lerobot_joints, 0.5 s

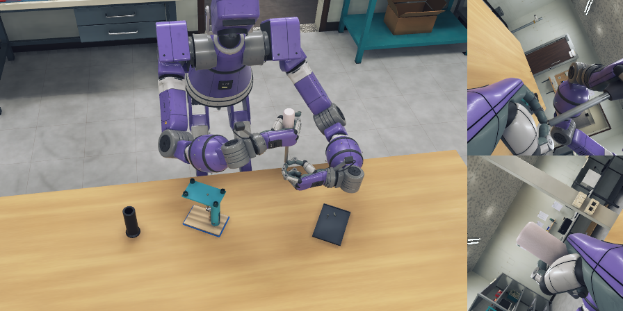R joints 82 6 -36 85 120 -64 35, 441 145 391, -80 58 15, 59 80 5, 0, tips 35 63 103, 20 37 69, 5 36 69, -9 32 63. L joints 65 32 -23 69 133 -92 18, 477 120 218, -71 -68 18, -67 74 12, 0, tips 18 -39 106, 19 -56 108, 7 -45 62, -10 -43 56. Torso joints 379. Base. Camera 1502 -246 1362, -68 13 -72, 17 99 3
{"right_j1.pos": 81.6, "right_j2.pos": 6.2, "right_j3.pos": -35.7, "right_j4.pos": 85.3, "right_j5.pos": 120.2, "right_j6.pos": -63.5, "right_j7.pos": 35.4, "right_grip.pos": 0, "right_thumb_x.pos": 35.1, "right_thumb_y.pos": 63.1, "right_thumb_z.pos": 103.1, "right_index_x.pos": 20.0, "right_index_y.pos": 36.6, "right_index_z.pos": 69.4, "right_middle_x.pos": 5.4, "right_middle_y.pos": 35.7, "right_middle_z.pos": 68.7, "right_ring_x.pos": -9.4, "right_ring_y.pos": 32.3, "right_ring_z.pos": 63.1, "left_j1.pos": 65.4, "left_j2.pos": 31.6, "left_j3.pos": -22.8, "left_j4.pos": 69.3, "left_j5.pos": 133.2, "left_j6.pos": -92.1, "left_j7.pos": 17.6, "left_grip.pos": 0, "left_thumb_x.pos": 17.9, "left_thumb_y.pos": -38.8, "left_thumb_z.pos": 105.6, "left_index_x.pos": 19.1, "left_index_y.pos": -55.6, "left_index_z.pos": 107.6, "left_middle_x.pos": 6.9, "left_middle_y.pos": -45.5, "left_middle_z.pos": 62.4, "left_ring_x.pos": -10.3, "left_ring_y.pos": -42.6, "left_ring_z.pos": 55.9, "t1.pos": 379.3, "forward.pos": 0.0, "left.pos": 0.0, "turn_left.pos": 0.0}

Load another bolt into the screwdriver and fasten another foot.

{"right_j1.pos": 81.2, "right_j2.pos": 7.7, "right_j3.pos": -35.1, "right_j4.pos": 86.3, "right_j5.pos": 120.5, "right_j6.pos": -64.1, "right_j7.pos": 35.5, "right_grip.pos": 0, "right_thumb_x.pos": 34.1, "right_thumb_y.pos": 65.5, "right_thumb_z.pos": 101.9, "right_index_x.pos": 21.7, "right_index_y.pos": 45.6, "right_index_z.pos": 56.4, "right_middle_x.pos": 5.5, "right_middle_y.pos": 44.8, "right_middle_z.pos": 56.8, "right_ring_x.pos": -10.0, "right_ring_y.pos": 41.2, "right_ring_z.pos": 55.0, "left_j1.pos": 67.2, "left_j2.pos": 31.4, "left_j3.pos": -23.5, "left_j4.pos": 66.5, "left_j5.pos": 132.5, "left_j6.pos": -93.8, "left_j7.pos": 17.2, "left_grip.pos": 2, "left_thumb_x.pos": 17.9, "left_thumb_y.pos": -34.7, "left_thumb_z.pos": 106.6, "left_index_x.pos": 18.1, "left_index_y.pos": -59.4, "left_index_z.pos": 107.6, "left_middle_x.pos": 5.9, "left_middle_y.pos": -44.5, "left_middle_z.pos": 71.9, "left_ring_x.pos": -10.2, "left_ring_y.pos": -40.5, "left_ring_z.pos": 65.0, "t1.pos": 379.3, "forward.pos": 0.1, "left.pos": -0.2, "turn_left.pos": 0.0}
